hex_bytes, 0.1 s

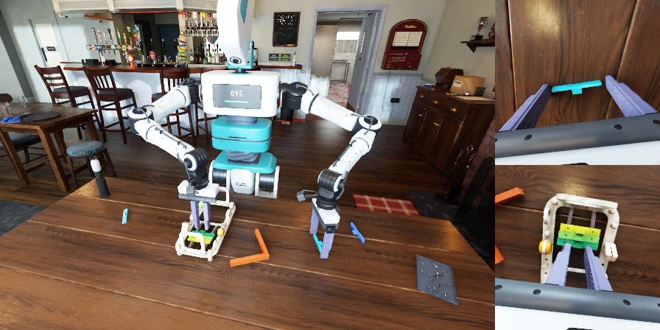R -159 573 664, 0 100 -1, -98 0 21, 27. L 262 628 639, 0 100 0, -6 0 100, 108. Base. Camera 644, 0 45 89, 100 -1 0

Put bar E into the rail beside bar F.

800800800800800800CAC8008008008008008005E9800800800
